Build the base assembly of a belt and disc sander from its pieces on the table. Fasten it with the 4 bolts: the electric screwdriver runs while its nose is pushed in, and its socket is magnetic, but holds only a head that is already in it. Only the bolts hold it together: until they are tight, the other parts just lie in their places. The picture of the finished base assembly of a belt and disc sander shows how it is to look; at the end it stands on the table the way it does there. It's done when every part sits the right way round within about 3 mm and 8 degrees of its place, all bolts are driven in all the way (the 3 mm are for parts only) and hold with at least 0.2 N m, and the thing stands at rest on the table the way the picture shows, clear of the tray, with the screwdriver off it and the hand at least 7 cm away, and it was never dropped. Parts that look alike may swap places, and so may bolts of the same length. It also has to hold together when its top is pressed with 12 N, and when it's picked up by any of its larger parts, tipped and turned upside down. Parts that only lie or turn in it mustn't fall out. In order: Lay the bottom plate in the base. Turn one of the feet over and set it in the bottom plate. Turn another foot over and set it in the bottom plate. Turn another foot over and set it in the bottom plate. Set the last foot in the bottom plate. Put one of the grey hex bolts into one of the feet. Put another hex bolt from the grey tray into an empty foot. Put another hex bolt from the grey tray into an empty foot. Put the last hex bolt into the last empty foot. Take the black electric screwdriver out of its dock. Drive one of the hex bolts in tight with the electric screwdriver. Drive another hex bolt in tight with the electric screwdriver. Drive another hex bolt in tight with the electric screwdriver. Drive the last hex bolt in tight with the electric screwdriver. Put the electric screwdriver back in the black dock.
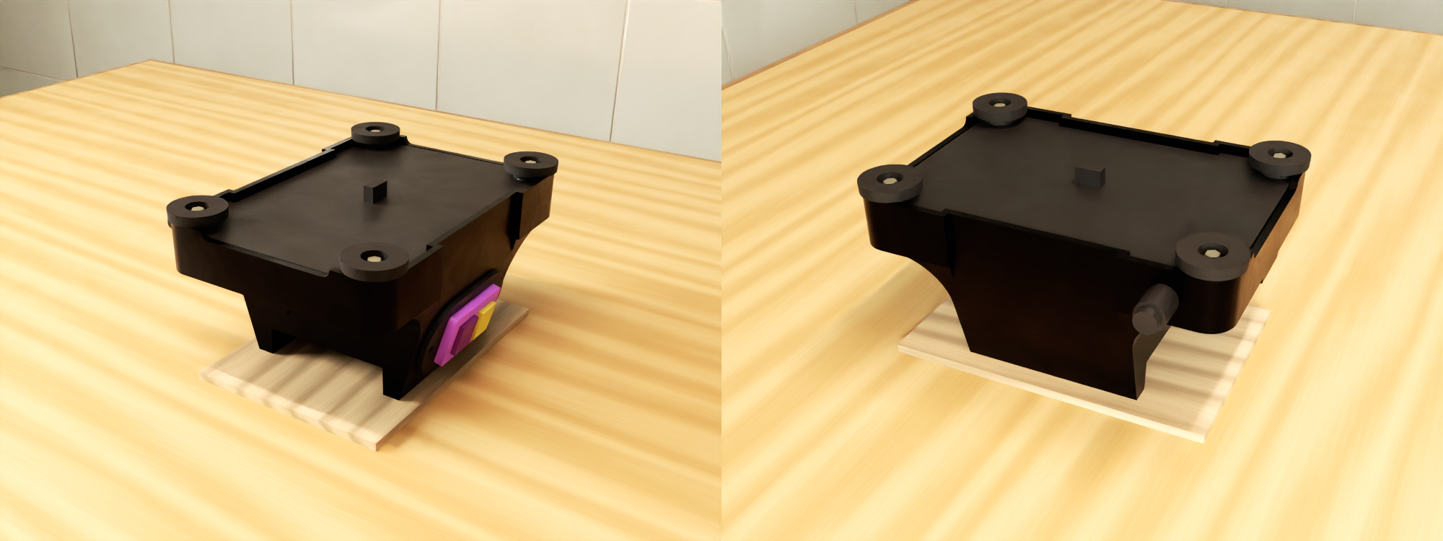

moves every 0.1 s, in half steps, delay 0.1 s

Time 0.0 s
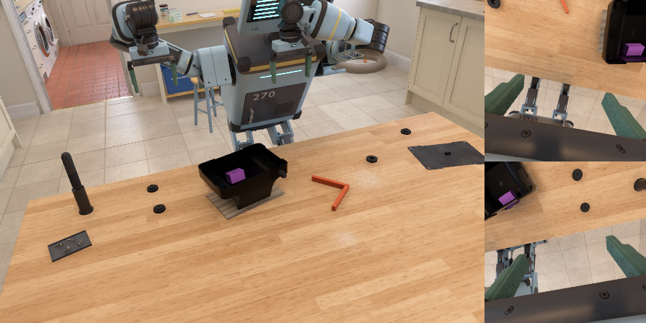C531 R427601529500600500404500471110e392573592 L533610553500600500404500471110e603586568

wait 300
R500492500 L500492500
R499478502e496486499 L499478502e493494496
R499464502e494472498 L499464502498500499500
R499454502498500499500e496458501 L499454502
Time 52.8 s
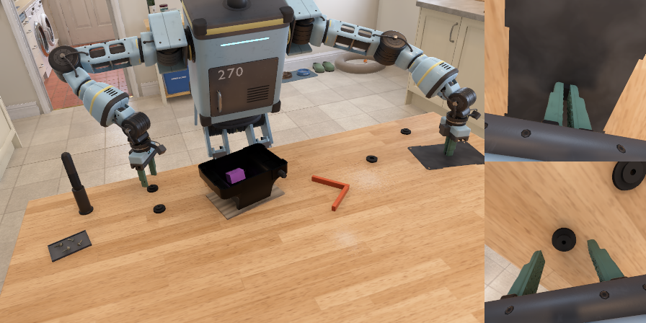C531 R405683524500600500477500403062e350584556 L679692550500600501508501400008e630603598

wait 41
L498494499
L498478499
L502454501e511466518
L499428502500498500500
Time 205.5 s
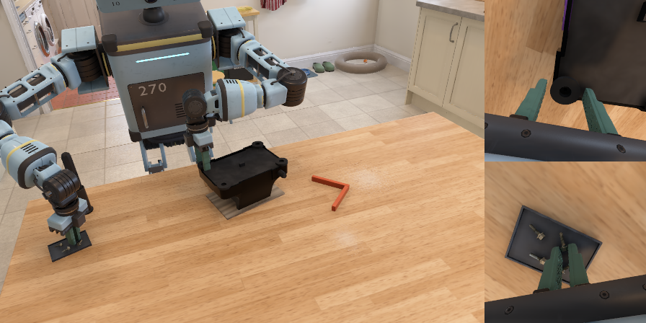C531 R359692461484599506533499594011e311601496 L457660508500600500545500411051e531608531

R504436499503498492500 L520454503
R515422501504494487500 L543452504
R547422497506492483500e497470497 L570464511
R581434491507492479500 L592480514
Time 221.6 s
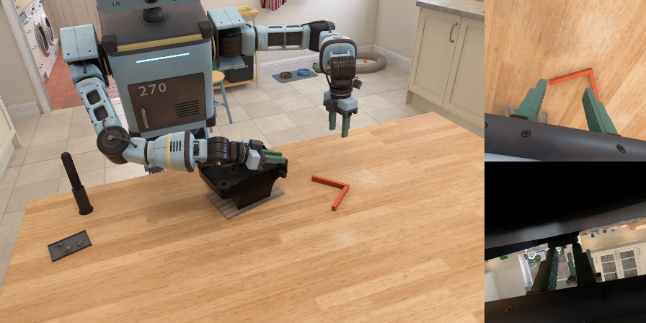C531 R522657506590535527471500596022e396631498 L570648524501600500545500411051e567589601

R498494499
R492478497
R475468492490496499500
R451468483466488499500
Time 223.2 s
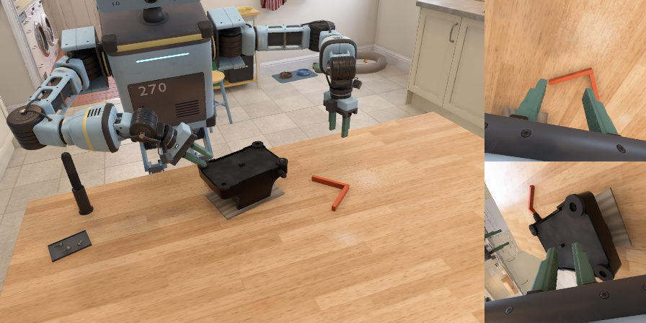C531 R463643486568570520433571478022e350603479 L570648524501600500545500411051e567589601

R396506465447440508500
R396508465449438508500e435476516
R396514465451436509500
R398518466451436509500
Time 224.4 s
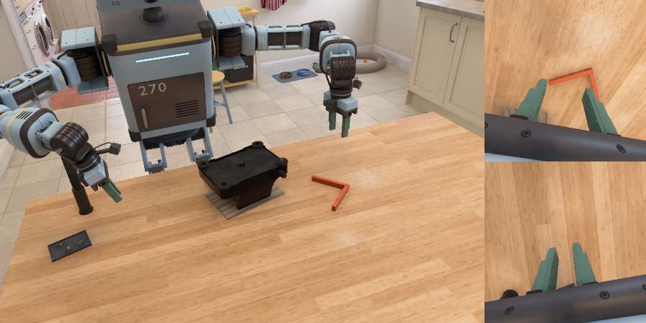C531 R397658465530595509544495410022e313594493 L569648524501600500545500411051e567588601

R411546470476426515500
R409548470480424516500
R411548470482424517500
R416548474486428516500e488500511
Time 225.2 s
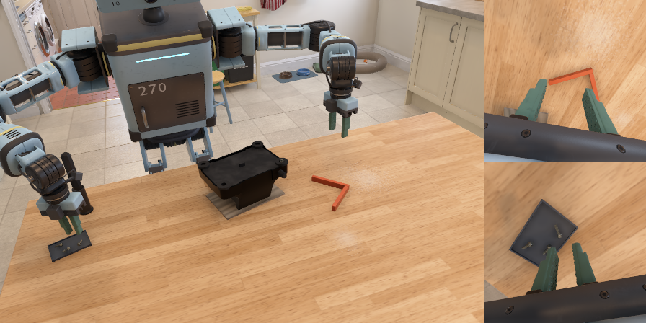C531 R365679454503600501600498493022e307596499 L570648524501600500545500411051e567589601

R498526499497490503500
hold
R500502500500500500500
hold
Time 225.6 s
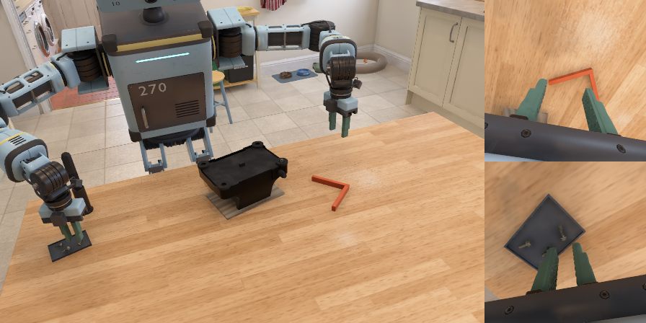C531 R364684454500600500600500501022e308599498 L570648524501600500545500411051e567589601

hold
R501500498
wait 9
R499502502500500500493
R499510502
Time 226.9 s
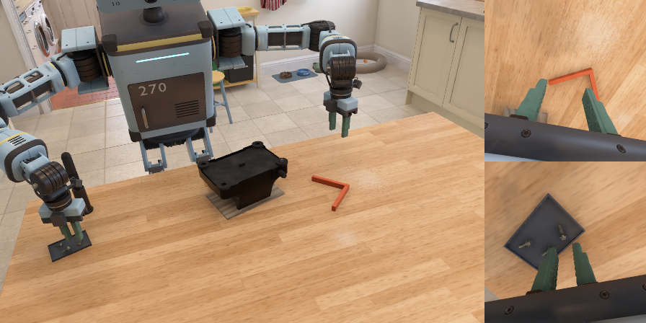C531 R364684454500600500600500500022e308599498 L570648524501600500545500411051e567589601

R499518504
R498526506
R498530506
R499526502
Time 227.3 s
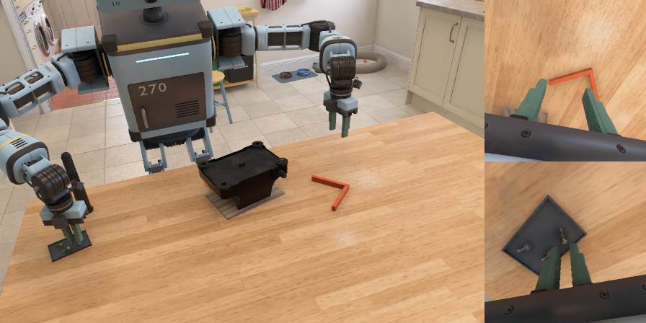C531 R364687454500600500600500500015e308600498 L570648524501600500545500411051e567589601

R500516500
R500508500
R500504500
hold
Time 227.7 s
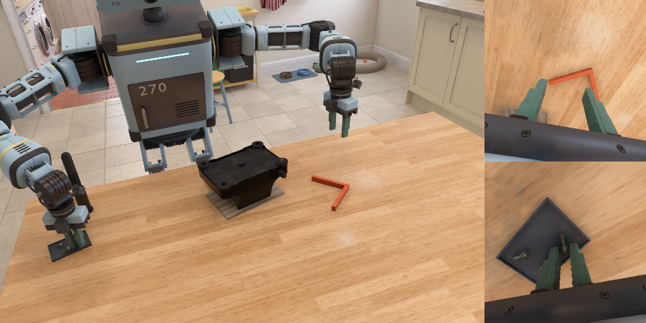C531 R364691455500600500600500500015e309602498 L570648524501600500545500411051e567589601

hold
R501500498500500500485
hold
hold
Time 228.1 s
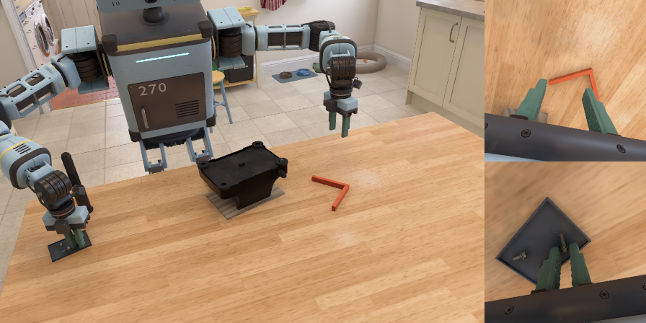C531 R364691455500600500600500500011e309602498 L570648524501600500545500411051e567589601

hold
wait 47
R502490501
R502474501
R502454501503512497500
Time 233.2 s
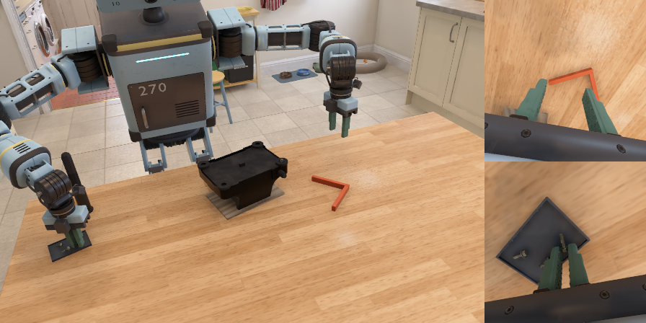C531 R364690455500600500600500500011e309602498 L570648524501600500545500411051e567589601

R504438501509532492500e488472504
R518428496516552491500
R540428486523564489500
R561440476527570490500
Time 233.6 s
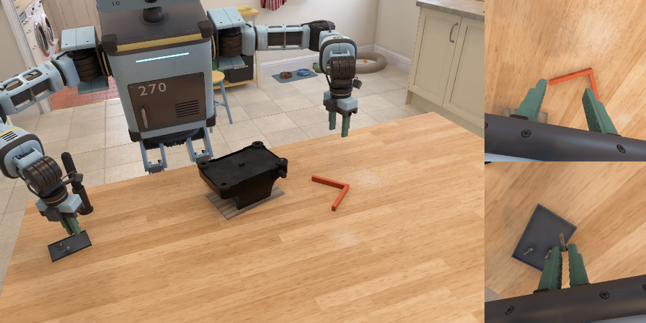C531 R367676454507600507596495472011e307597498 L569648524501600500545500411051e567588601

R574452468528572492500
R581462466529572495500
R585468465533570496500e570500454
R588474464534570499500
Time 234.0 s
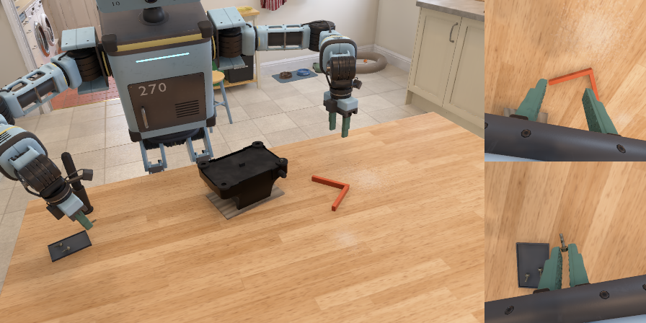C531 R383666447520596521568502427011e317597491 L570648524501600500545500411051e567589601

R588476464535568501500
R587478468539566504500
R588480470542566508500
R592480478543564510500
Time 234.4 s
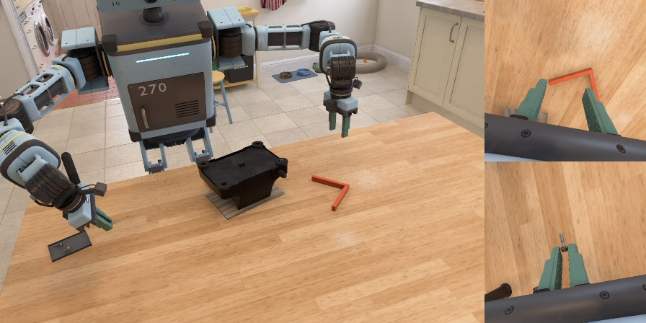C531 R402661440532588535524528407011e335598482 L570648524501600500545500411051e567589601

R596476486545562511500e600502479
R597472494548560514500
R595472506549558517500
R592474520551556517500
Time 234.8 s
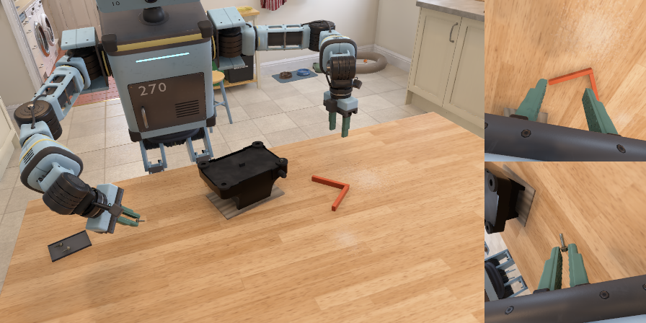C531 R422655438543577547479559422011e357599477 L570648524501600500545500411051e567588601

R589474530553554518500
R586476539554550520500
R583476549558548523500e531506502
R576476555559544526500
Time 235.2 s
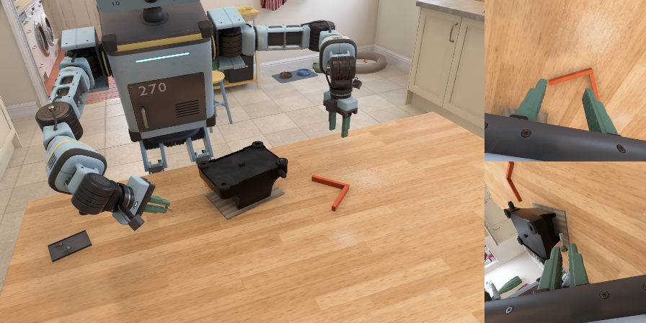C531 R442650445553563557446576465011e370601478 L570648524501600500545500411051e567588601

R570478561561542527500
R566482566563540527500
R565482570564536528500e493540508
R564482572564534530500e500548513
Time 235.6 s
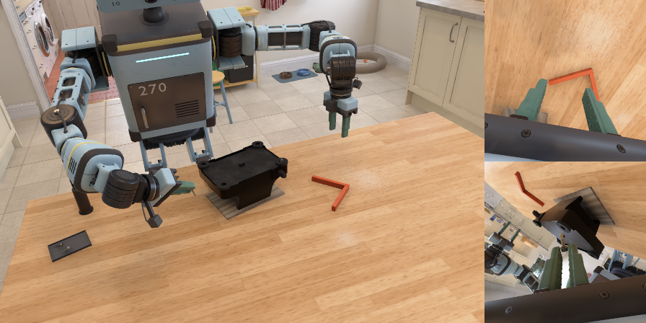C531 R457645459560547565428566519011e372604479 L570648524501600500545500411051e567589601

R565484570566530530500
R564488566564526530500e519544519
R559506562563522532500
R544518544556518527500e525554525
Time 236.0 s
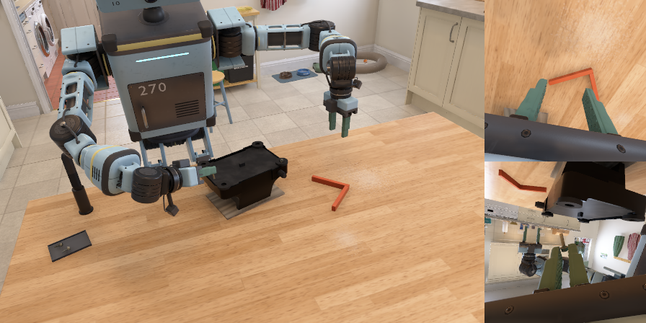C531 R471643474565529570424530558011e374614482 L570648524501600500545500411051e567588601

R525532525546512522500
R509542511531506515500
R501534503513502506500
R500524500501502503500
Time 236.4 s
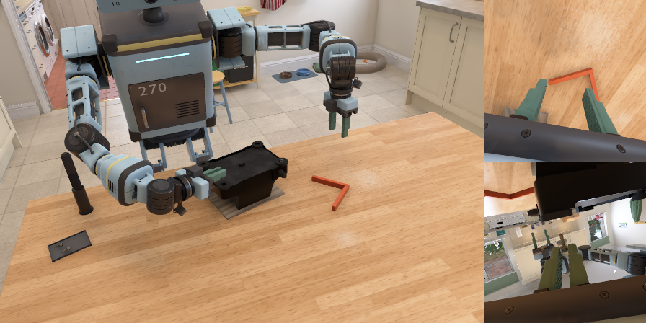C531 R476649479567517572427500568011e380623487 L570648524501600500545500411051e567589601

hold
hold
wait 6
R500502500
hold
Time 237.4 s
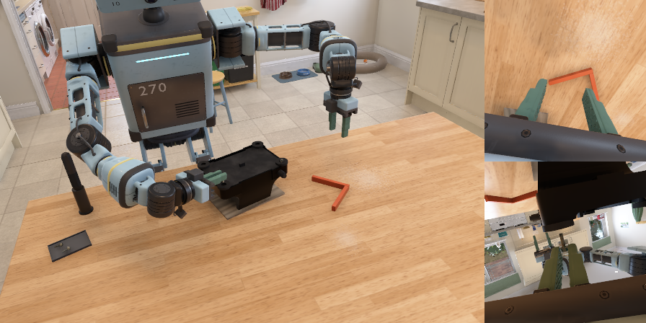C531 R476651479568518571427500569011e380624488 L570648524501600500545500411051e567589601

R500500500
hold
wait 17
R500502500
R500508500
